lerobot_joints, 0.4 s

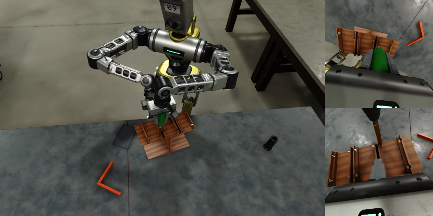R joints 92 27 -96 117 -131 57 62, 453 48 980, 54 48 -69, 67 -74 0, 0. L joints 111 18 -96 69 -71 98 93, 512 84 1089, 0 -1 -100, 66 -75 1, 33. Torso joints 393. Base. Camera 1042 269 1880, -59 -20 -78, -36 93 3
{"right_j1.pos": 91.5, "right_j2.pos": 26.8, "right_j3.pos": -96.0, "right_j4.pos": 117.2, "right_j5.pos": -130.9, "right_j6.pos": 57.3, "right_j7.pos": 61.9, "right_grip.pos": 0, "left_j1.pos": 111.2, "left_j2.pos": 18.1, "left_j3.pos": -95.6, "left_j4.pos": 69.1, "left_j5.pos": -71.4, "left_j6.pos": 97.8, "left_j7.pos": 93.0, "left_grip.pos": 30, "t1.pos": 393.2, "forward.pos": 0.0, "left.pos": 0.0, "turn_left.pos": 0.0}

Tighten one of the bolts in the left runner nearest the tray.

{"right_j1.pos": 91.2, "right_j2.pos": 26.5, "right_j3.pos": -96.5, "right_j4.pos": 116.5, "right_j5.pos": -130.2, "right_j6.pos": 57.2, "right_j7.pos": 61.5, "right_grip.pos": 0, "left_j1.pos": 110.8, "left_j2.pos": 18.0, "left_j3.pos": -95.8, "left_j4.pos": 69.0, "left_j5.pos": -71.7, "left_j6.pos": 97.5, "left_j7.pos": 92.8, "left_grip.pos": 0, "t1.pos": 392.6, "forward.pos": 0.0, "left.pos": 0.1, "turn_left.pos": 0.0}
